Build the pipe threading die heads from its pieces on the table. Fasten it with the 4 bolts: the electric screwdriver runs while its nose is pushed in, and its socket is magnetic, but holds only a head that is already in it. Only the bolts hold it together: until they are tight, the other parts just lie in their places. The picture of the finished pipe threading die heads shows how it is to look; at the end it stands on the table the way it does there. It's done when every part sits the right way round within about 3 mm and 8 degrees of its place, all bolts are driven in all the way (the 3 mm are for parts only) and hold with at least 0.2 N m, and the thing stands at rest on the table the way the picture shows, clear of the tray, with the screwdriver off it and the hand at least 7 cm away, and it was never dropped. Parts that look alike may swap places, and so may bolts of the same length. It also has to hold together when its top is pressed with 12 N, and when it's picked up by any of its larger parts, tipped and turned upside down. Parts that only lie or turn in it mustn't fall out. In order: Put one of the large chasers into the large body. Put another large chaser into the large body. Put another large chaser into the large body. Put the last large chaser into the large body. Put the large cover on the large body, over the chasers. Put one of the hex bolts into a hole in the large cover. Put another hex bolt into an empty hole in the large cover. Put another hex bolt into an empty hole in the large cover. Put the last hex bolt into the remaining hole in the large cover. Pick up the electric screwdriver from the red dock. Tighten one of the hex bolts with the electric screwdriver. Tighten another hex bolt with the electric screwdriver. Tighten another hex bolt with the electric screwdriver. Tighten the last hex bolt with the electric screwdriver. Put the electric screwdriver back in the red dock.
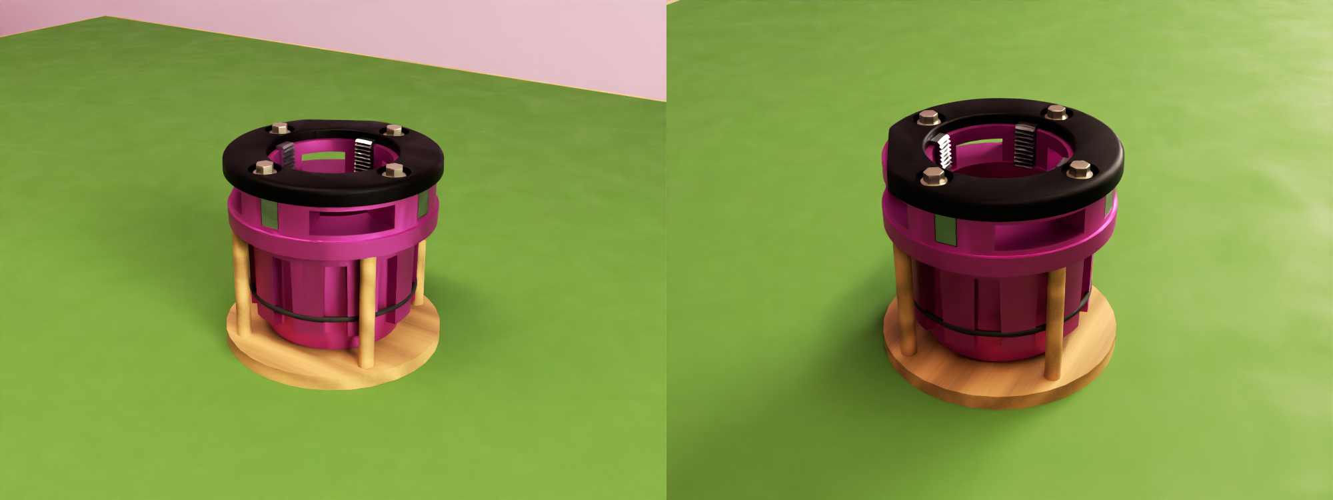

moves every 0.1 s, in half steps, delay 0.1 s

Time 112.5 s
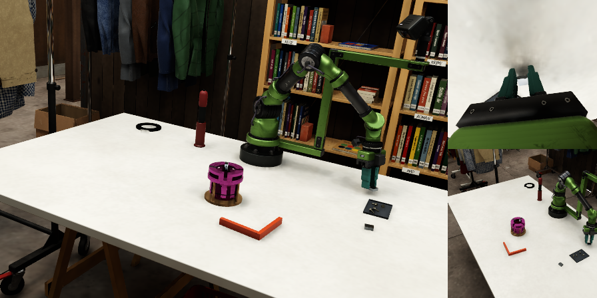C519 R642654635507599489583500556025e578549648

R456456484513490510500
R444452481515488512500
R430450477516486514500
R419450472520484517500
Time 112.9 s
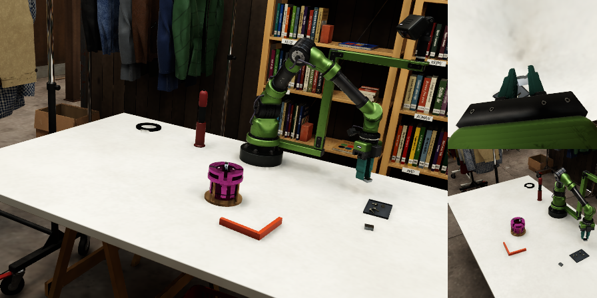C519 R633645632502600498579500561025e568545649

R413452469522482519500
R411454469522480521500
R409458467519480523500
R407460466519480525500
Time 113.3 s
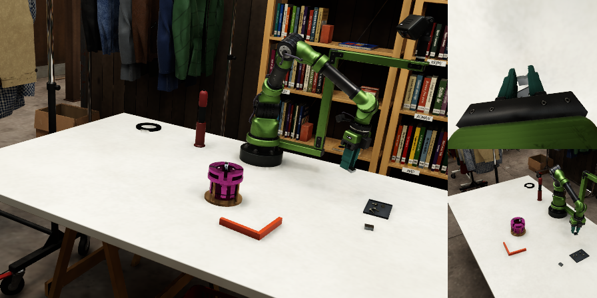C519 R615634626488599512570499571025e559543650

R403462466519480525500
R400466465519480527500
R398470463519480529500
R398472461517478528500
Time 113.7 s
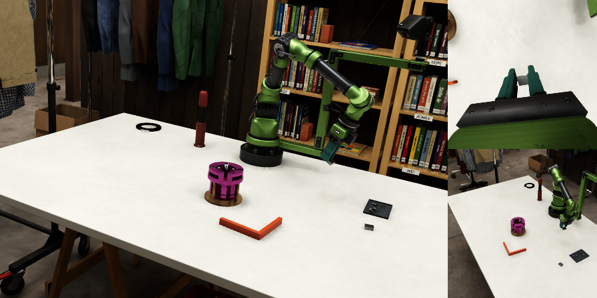C519 R594626618469592523559499581025e556542650

R396474461515478528500
R396478459514478530500
R397482457514478532500
R399484455512478532500
